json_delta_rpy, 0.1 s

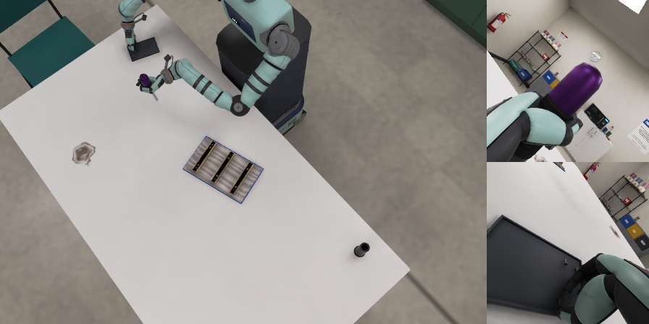R 460 -446 1, 0 0 -100, 72 69 0, 0, tips 15 33 90, 16 44 92, 5 37 56. L 620 -59 325, 71 -69 10, -70 -72 1, 0, tips 30 -52 87, 16 -29 66, 5 -26 63. Base. Camera 829 980 1909, -19 -29 -94, -76 64 -5

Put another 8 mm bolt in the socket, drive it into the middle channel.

{"right": {"position": {"x": -0.6, "y": 0.6, "z": 1.2}}, "left": {"position": {"x": 0.2, "y": 1.7, "z": 0.7}, "rotation": {"roll": -0.1, "pitch": -0.2, "yaw": -0.5}}}
